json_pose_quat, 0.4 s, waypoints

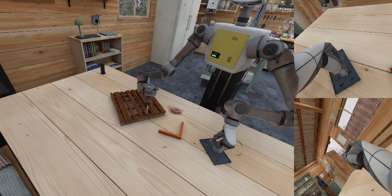R 677 29 235, -33 92 20, 90 24 38, 0, tips 25 82 121, 25 85 103, 5 45 78, -12 38 72. L 537 338 30, 18 -34 -93, -47 -85 22, 0, tips 19 -45 122, 20 -56 123, 7 -48 69, -11 -46 61. Base. Camera 1104 475 605, -50 -65 -57, -83 55 9
{"right": {"position": [0.677, 0.029, 0.235], "rotation": [0.534, -0.256, -0.577, -0.562], "gripper": 0.000, "thumb": [0.025, 0.082, 0.121], "index": [0.025, 0.085, 0.103], "middle": [0.005, 0.045, 0.078], "ring": [-0.012, 0.038, 0.072]}, "left": {"position": [0.537, 0.338, 0.030], "rotation": [0.146, 0.954, -0.227, 0.127], "gripper": 0.000, "thumb": [0.019, -0.045, 0.122], "index": [0.020, -0.056, 0.123], "middle": [0.007, -0.048, 0.069], "ring": [-0.011, -0.046, 0.061]}, "base": [0.000, 0.000, 0.000]}

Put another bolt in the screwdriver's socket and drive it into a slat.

{"right": {"position": [0.679, 0.028, 0.241], "rotation": [0.538, -0.256, -0.574, -0.562], "gripper": 0.001, "thumb": [0.029, 0.097, 0.109], "index": [0.025, 0.079, 0.102], "middle": [0.005, 0.046, 0.074], "ring": [-0.012, 0.041, 0.069]}, "left": {"position": [0.552, 0.334, 0.040], "rotation": [0.151, 0.947, -0.245, 0.144], "thumb": [0.019, -0.048, 0.121], "index": [0.021, -0.053, 0.121], "middle": [0.007, -0.049, 0.069]}}
